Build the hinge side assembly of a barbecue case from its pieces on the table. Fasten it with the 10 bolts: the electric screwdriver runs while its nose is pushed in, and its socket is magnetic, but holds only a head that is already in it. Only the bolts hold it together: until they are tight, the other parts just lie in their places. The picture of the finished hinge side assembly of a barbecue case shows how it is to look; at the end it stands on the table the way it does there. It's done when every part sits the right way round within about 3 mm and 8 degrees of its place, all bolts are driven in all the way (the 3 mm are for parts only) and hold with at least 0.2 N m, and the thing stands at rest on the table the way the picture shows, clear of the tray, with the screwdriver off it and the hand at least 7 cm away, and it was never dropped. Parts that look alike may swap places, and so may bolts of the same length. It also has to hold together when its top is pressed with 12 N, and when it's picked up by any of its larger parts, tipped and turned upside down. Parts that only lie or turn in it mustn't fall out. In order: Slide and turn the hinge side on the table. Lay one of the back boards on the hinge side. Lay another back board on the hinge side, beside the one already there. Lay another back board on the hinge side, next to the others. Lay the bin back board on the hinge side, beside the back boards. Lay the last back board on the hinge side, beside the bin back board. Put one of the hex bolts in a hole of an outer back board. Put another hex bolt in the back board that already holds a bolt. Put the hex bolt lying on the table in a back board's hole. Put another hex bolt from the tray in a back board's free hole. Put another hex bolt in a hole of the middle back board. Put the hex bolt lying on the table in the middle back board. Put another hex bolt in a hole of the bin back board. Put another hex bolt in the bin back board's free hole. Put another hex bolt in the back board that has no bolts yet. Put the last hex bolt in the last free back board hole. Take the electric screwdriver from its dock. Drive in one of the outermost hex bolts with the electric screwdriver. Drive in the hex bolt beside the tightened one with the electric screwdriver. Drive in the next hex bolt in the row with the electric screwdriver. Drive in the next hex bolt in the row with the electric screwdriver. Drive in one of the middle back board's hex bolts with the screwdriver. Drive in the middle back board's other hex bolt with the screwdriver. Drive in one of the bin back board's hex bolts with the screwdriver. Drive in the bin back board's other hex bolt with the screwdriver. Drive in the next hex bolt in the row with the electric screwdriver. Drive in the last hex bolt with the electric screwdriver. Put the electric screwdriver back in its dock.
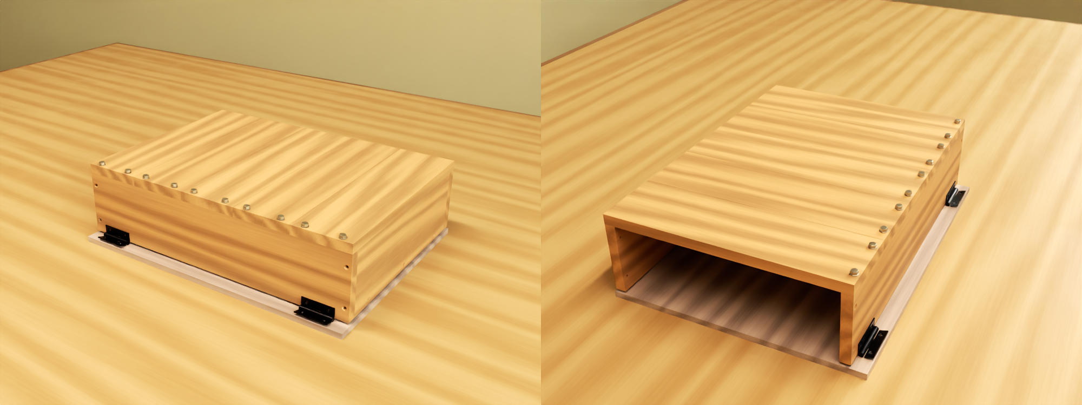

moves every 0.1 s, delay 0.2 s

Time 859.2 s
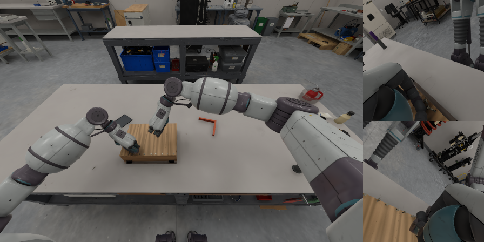C551 R463629342463592514461499408000t547579626i530552579m508550581e594578323 L429655326504600499406504533000t525449633i528434634m509446586e353609242 E500550

Lt500499499
hold
hold
hold
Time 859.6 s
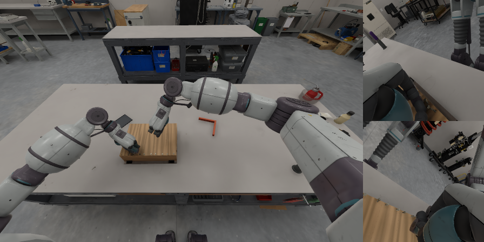C551 R463629342462592514461499408000t547580626i530552579m508550581e594578323 L429655326504600499406504533000t525449633i528435635m509446586e353609242 E500550

hold
hold
hold
hold
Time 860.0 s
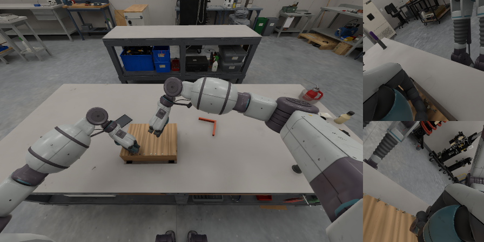C551 R463629342462592514461499408000t547580626i530552579m508550581e594578323 L429655326504600499406504533000t525450633i528435635m509446586e353609242 E500550

hold
hold
hold
hold
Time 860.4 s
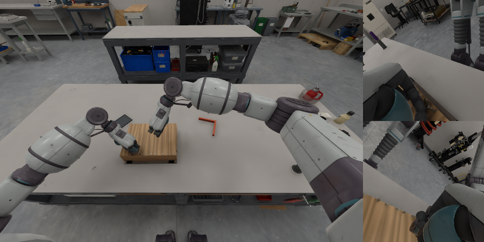C551 R463629342463592514461499408000t547579626i530552579m508550581e594578323 L429655326504600499406504533000t524450633i528434635m509446586e353609242 E500550

hold
hold
hold
hold
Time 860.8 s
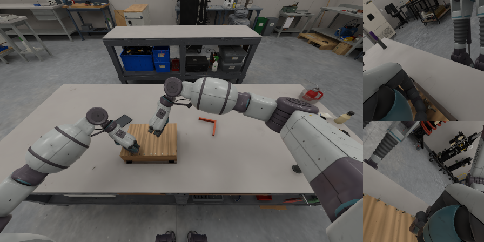C551 R463629342463592514461499408000t547579626i530552579m508550581e594578323 L429655326504600499406504533000t524450633i528434635m509446586e353609242 E500550

hold
hold
hold
hold
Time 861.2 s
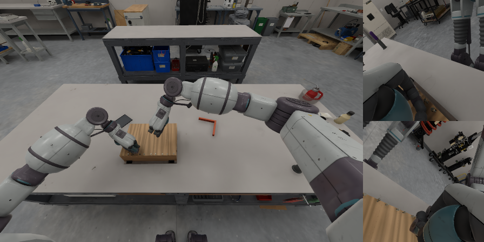C551 R463629342462592514461499408000t547579626i530552579m508550581e594578323 L429655326504600499406504533000t524450632i528434635m509446586e353609242 E500550

hold
hold
hold
hold
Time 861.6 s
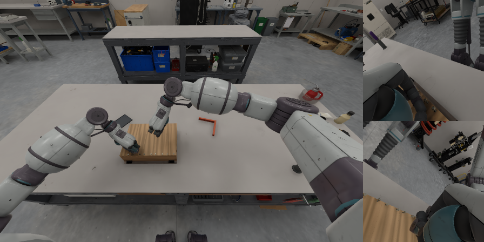C551 R463629342462592514461499408000t547579627i530552579m508550581e594578323 L429655326504600499406504533000t524450632i528434635m509446586e353609242 E500550

hold
hold
hold
hold
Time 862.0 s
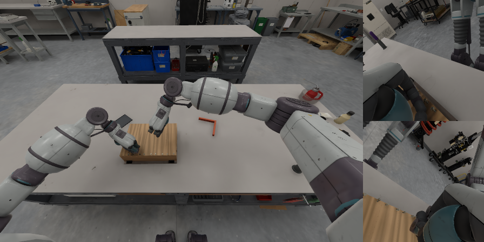C551 R463629342463592514461499408000t547579627i530552579m508550581e594578323 L429655326504600499406504533000t524450632i528434635m509446586e353609242 E500550

L501499499
hold
L501499499
L500499499
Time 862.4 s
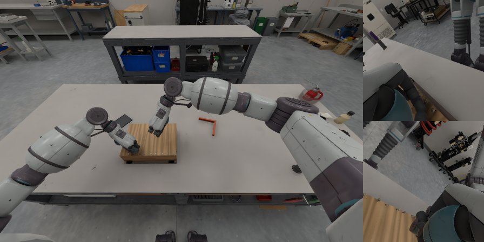C551 R463629342463592514461499408000t547579626i530552579m508550581e594578323 L429655325504600499406504533000t524450632i528434635m509446586e353609242 E500550

L500499498
L499500498
hold
L498500499
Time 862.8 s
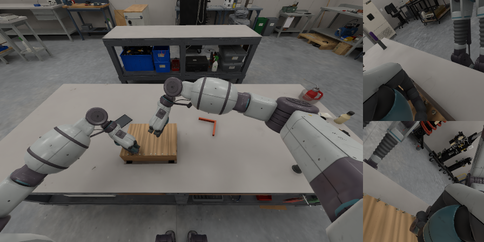C551 R463629342462592514461499408000t547579626i530552579m508550581e594578323 L429654325504600499406504533000t524450632i528434635m509446586e352609241 E500550

L498499499
hold
L499499499
hold
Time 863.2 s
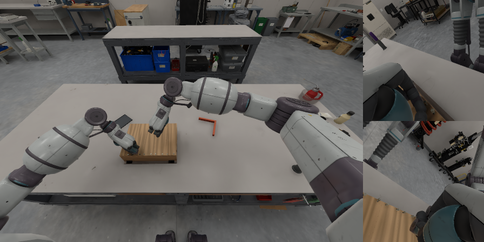C551 R463629342462592514461499408000t547580626i530552579m508550581e594578323 L429654325504600499406504533000t524450632i528434635m509446586e352608241 E500550

L498499499
hold
L498499499t500499500
L498500499
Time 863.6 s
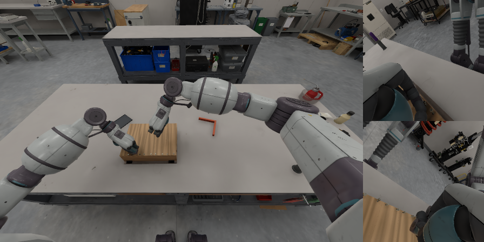C551 R463629342462592514461499408000t547580626i530552579m508550581e594578323 L428653324504600499406504533000t524449632i528434635m509446586e352608240 E500550

L498500499
L499500499
L499500499
hold
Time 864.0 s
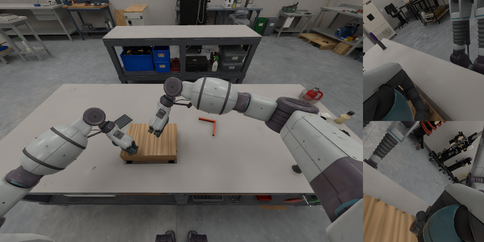C551 R463629342462592514461499408000t547580626i530552579m508550581e594578323 L428653324504600499406504533000t524449632i528434635m509446586e351607240 E500550

L499500500
hold
hold
hold
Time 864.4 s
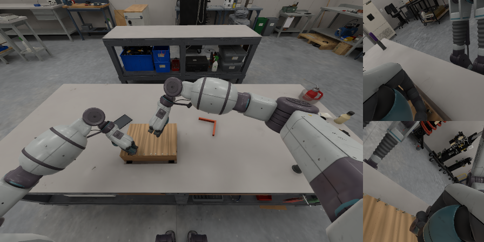C551 R463629342462592514461499408000t547579626i530552579m508550581e594578323 L427653324504600499406504533000t524449633i528434635m509446586e351607240 E500550

hold
hold
hold
hold
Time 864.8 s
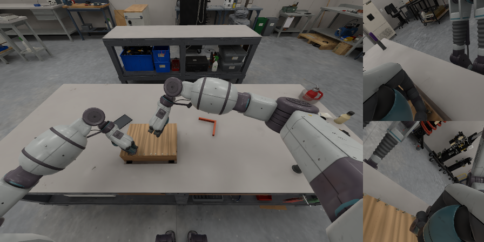C551 R463629342463592514461499408000t547579626i530552579m508550581e594578323 L427653324504600499406504533000t524449633i528434635m509446586e351607240 E500550

hold
hold
hold
hold
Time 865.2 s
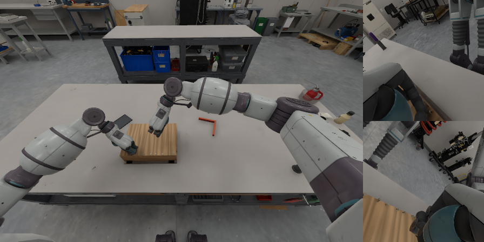C551 R463629342463592514461499408000t547579626i530552579m508550581e594578323 L427653324504600499406504533000t524449633i528434635m509446586e351607240 E500550

hold
hold
hold
hold
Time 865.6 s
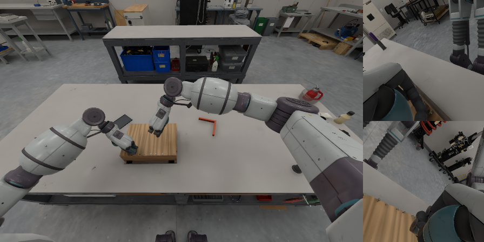C551 R463629342463592514461499408000t547579626i530552579m508550581e594578323 L427653324504600499406504533000t524449633i528434635m509446586e351607240 E500550

hold
hold
hold
hold
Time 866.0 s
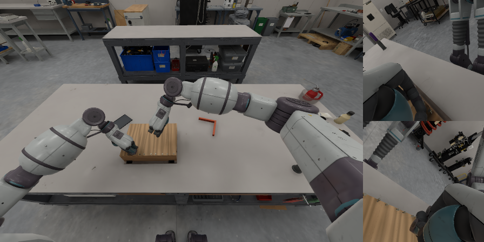C551 R463629342462592514461499408000t547579626i530552579m508550581e594578323 L427653324504600499406504533000t524449633i528434635m509446586e351607240 E500550

hold
hold
hold
hold
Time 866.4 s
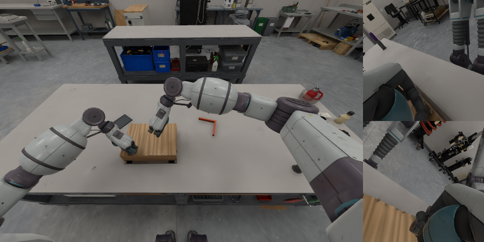C551 R463629342463592514461499408000t547579626i530552579m508550581e594578323 L427653324504600499406504533000t524449633i528434635m509446586e351607240 E500550

hold
hold
hold
hold
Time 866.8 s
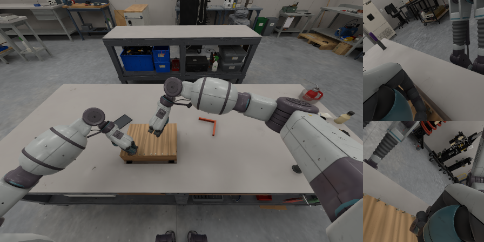C551 R463629342463592514461499408000t547579626i530552579m508550581e594578323 L427653324504600499406504533000t524449633i528434635m509446586e351607240 E500550

hold
hold
hold
hold
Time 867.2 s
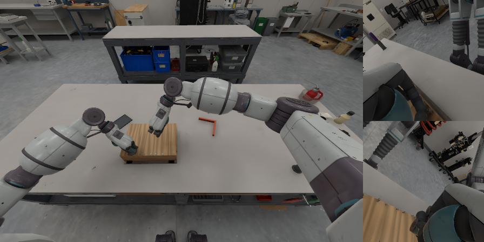C551 R463629342463592514461499408000t547579626i530552579m508550581e594578323 L427653324504600499406504533000t524449633i528434635m509446586e351607240 E500550

hold
hold
hold
hold
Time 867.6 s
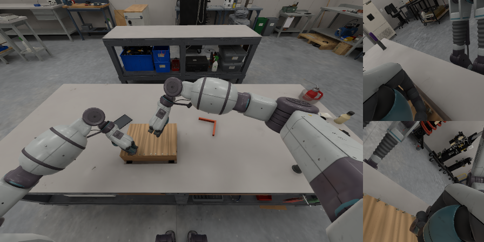C551 R463629342463592514461499408000t547579626i530552579m508550581e594578323 L427653324504600499406504533000t524449633i528434635m509446586e351607240 E500550

hold
hold
hold
hold
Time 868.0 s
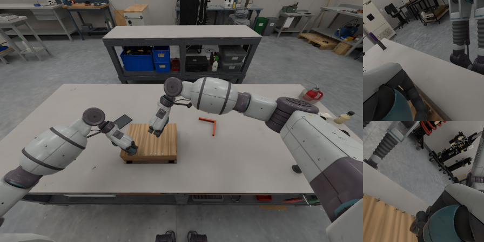C551 R463629342463592514461499408000t547580626i530552579m508550581e594578323 L427653324504600499406504533000t524449633i528434635m509446586e351607240 E500550

hold
hold
hold
hold
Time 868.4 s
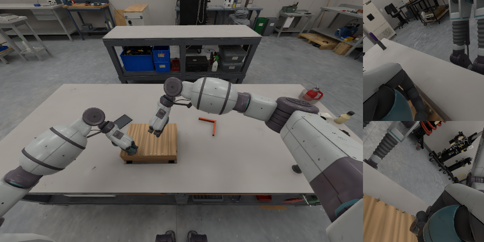C551 R463629342463592514461499408000t547580626i530552579m508550581e594578323 L427653324504600499406504533000t524449633i528434635m509446586e351607240 E500550

hold
hold
hold
hold
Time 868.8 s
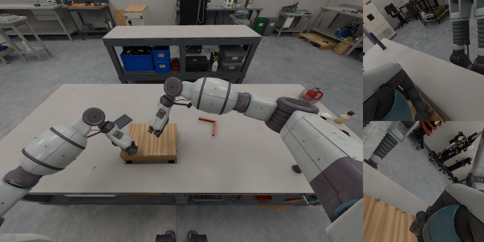C551 R463629342462592514461499408000t547579626i530552579m508550581e594578323 L427653324504600499406504533000t524449633i528434635m509446586e351607240 E500550

L500499500
L500498500
L500495501
L500490502
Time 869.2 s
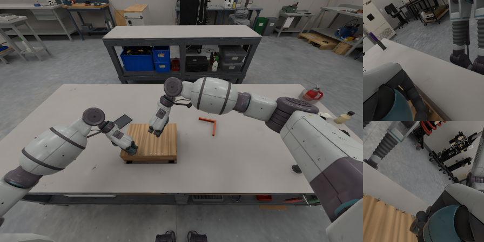C551 R463629342463592514461499408000t547580626i530552579m508550581e594578323 L427653324504600499406504533000t524449633i528434635m509446586e351607240 E500550

L495486501500501500500
L484486499500503500500t500501500i500498500m500500502
L471491496500506500500t500505500i499495500m500500506
L457499492500508500500t500506500i499494500m500500507
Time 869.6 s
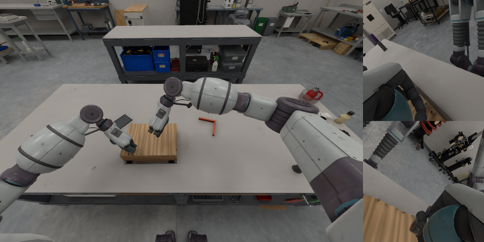C551 R463629342462592514461498408000t547580626i530552579m508550581e594578323 L423648324504600499407504536000t524450633i528433635m509446587e349605240 E500550

L449506490499510500500
L446511490499511500500
L447516490499511500500
L448522490500510501500
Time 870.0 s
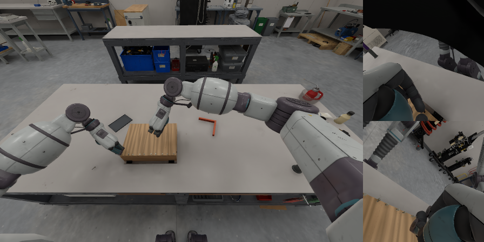C550 R463629342462592514461499408000t547580626i530552579m508550581e594578323 L406650321504600498412505547000t524455633i527428635m509446593e343596235 E500550

L450525491500510501500
L452526491500510501500
L459524492499508501500
L469519494499506501500
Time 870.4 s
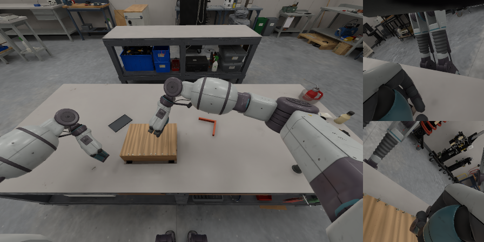C550 R463629342462592514461499408000t547580626i530552579m508550581e594578323 L385659316505600498419505559000t524455633i527428635m509446593e340591231 E500550

L481512497
L492506499500502502500
hold
hold
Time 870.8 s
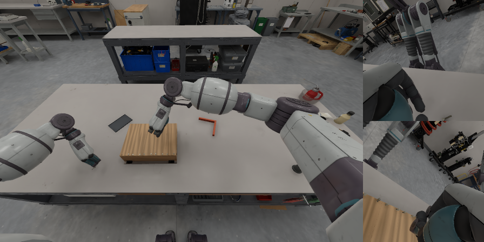C551 R463629342463592514461499408000t547580626i530552579m508550581e594578323 L376664315504600497423505563000t524455633i527428635m509446593e339591231 E500550

hold
hold
hold
hold
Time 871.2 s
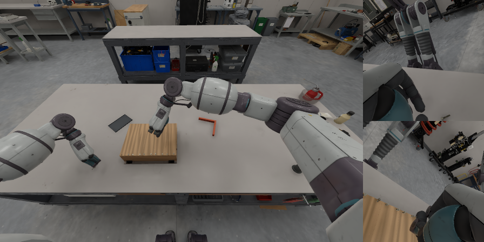C551 R463629342463592514461499408000t547580626i530552579m508550581e594578323 L376665315503600497423504564000t524455633i527428635m509446593e339591231 E500550

hold
hold
hold
hold
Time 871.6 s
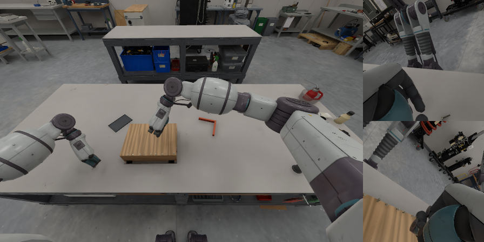C551 R463629342462592514461499408000t547580626i530552579m508550581e594578323 L376665315503600497423504564000t524455633i527428635m509446593e339591231 E500550

hold
hold
hold
hold
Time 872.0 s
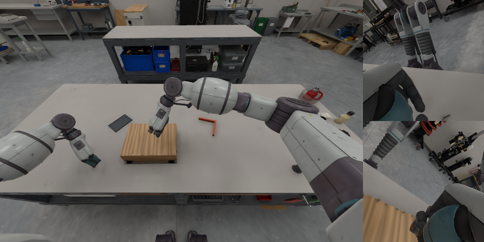C551 R463629342463592514461499408000t547580626i530552579m508550581e594578323 L376665315503600497423504564000t524455633i527428635m509446593e339591231 E500550

L499501499
L498504497500501500500
L495509494500502500500
L492515490500503500500
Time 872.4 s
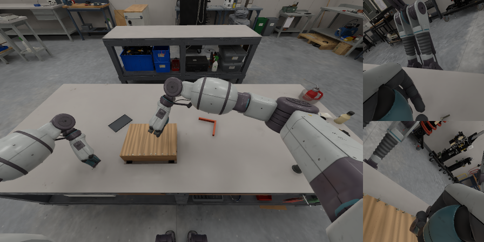C551 R463629342462592514461499408000t547580626i530552579m508550581e594578323 L376665314503600497423504564000t524455633i527428635m509446593e339591231 E500550

L491519488500503500500
L493519490500503500500
L495516494
L498512497500501500500
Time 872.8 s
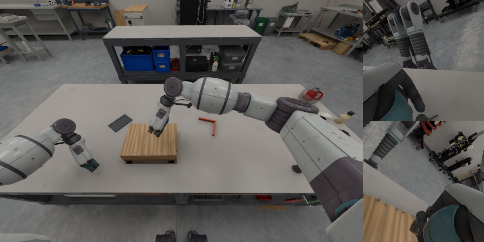C551 R463629342462592514461499408000t547580626i530552579m508550581e594578323 L373672310503600497426505567000t524455633i527428635m509446593e339591229 E500550

L499508499
L500504499
hold
hold
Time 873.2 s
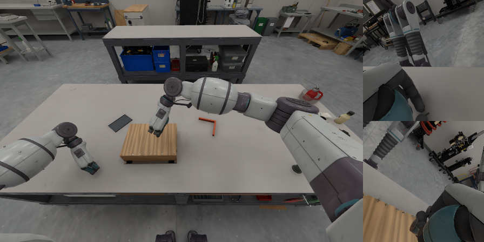C551 R463629342463592514461499408000t547580626i530552579m508550581e594578323 L372676309503600497427505568000t524455633i527428635m509446593e340592228 E500550

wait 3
L500501501
L500503501
L500504501
L500504500
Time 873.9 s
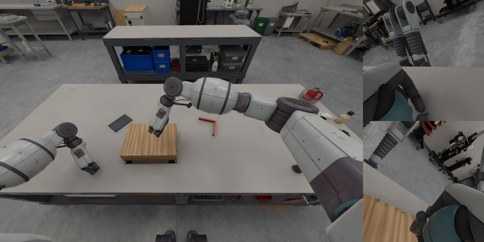C551 R463629342463592514461499408000t547580626i530552579m508550581e594578323 L372676309503600497427505568000t524455633i527428635m509446593e340593229 E500550

L500500500
Lt500501501
hold
hold
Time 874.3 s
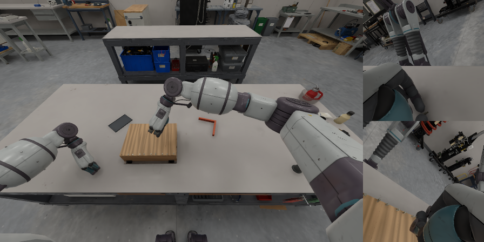C551 R463629342462592514461498408000t547580626i530552579m508550581e594578323 L372676309503600496427505568000t524455633i527428635m509446593e340593229 E500550

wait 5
L500501500
Lt500498499i500502499m500500499
Lt501496498i501504498m500501496
hold
Lt500497499m500500496
L500501500t500498500i500501500m500500496
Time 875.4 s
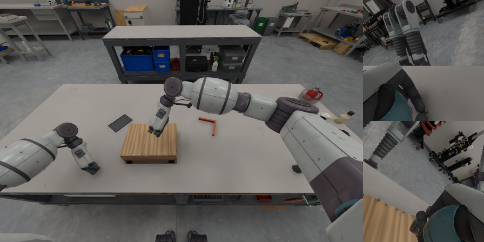C551 R463629342463592514461499408000t547580626i530552579m508550581e594578323 L372677309503600497427505568000t525453632i528431634m509446590e340593229 E500550

Lt500499500m500500496
L500501500t500498500i500501500m500500496
L500501500m500500496
Li500501500m500500496
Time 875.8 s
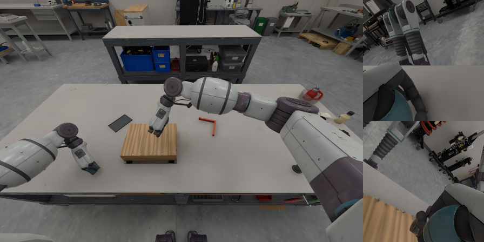C551 R463629342462592514461499408000t547580626i530552579m508550581e594578323 L372677309503600497427505568000t525451632i528432634m509446585e340593229 E500550

Li500502500m500500496
L500502500i500501500m500499497
Lm500499499
L500501500m500499501
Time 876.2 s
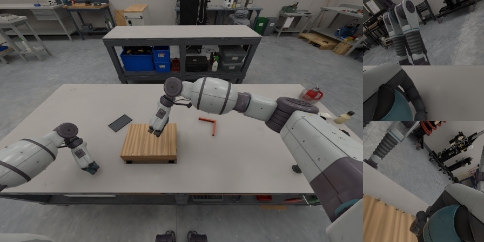C550 R463629342462592514461499408000t547580626i530552579m508550581e594578323 L372677309503600497427505568000t525450632i528433634m509446580e340593229 E500550

hold
Lm500500502
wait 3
Le503506498
hold
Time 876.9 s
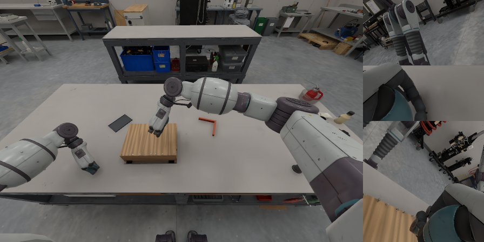C551 R463629342462592514461499408000t547580626i530552579m508550581e594578323 L372677309503600497427505568000t525450632i528433634m509445582e340593229 E500550

L500499500
L500497500501500500500i500500501
L499492500503500497500
L498489499506500494500
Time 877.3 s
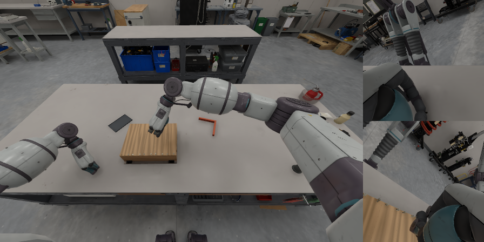C551 R463629342463592514461499408000t547580626i530552579m508550581e594578323 L372676309503600497427504568000t525450632i528433634m509445582e341594228 E500550

L497487499510500491500m500500501
L498488497512500489500
L498489498511500489500t500500501m500500502
L498492498509500491500
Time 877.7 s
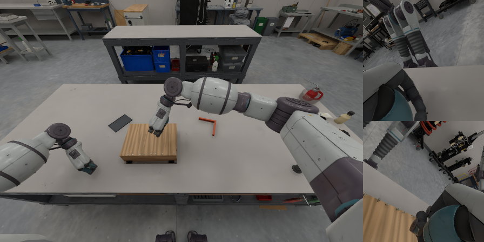C551 R463629342462592514461498408000t547580626i530552579m508550581e594578323 L372671309514599509427504568000t525450632i528433635m509445583e337588221 E500550

L499495500
L500498500i500501500m500500501
hold
hold
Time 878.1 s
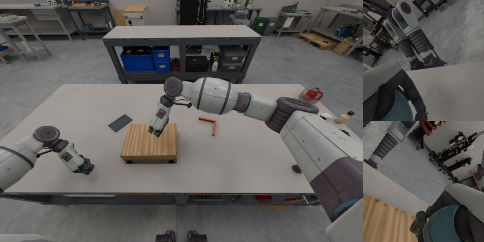C550 R463629342462592514461499408000t547580626i530552579m508550581e594578323 L372669309522596517427504569000t525450633i528433635m509445584e336586217 E500550

Lt500499500
hold
hold
hold
